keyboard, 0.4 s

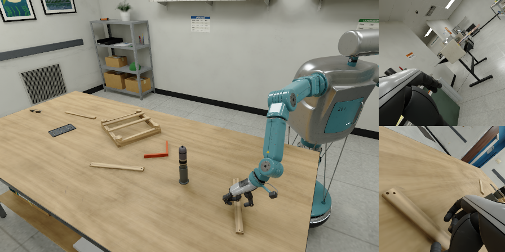R 183 749 658, 0 100 0, -99 0 12, 29, tips 16 17 107, 16 77 107, 7 43 74. L 1263 499 814, 0 91 -42, 0 42 91, 96, tips 15 12 123, 21 -106 124, 4 -106 125. Base. Camera 761, -1 49 87, 100 2 0

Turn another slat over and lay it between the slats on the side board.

R> f4 x8 thumb 0 7 -1 index 1 -5 -1 middle 0 0 -2
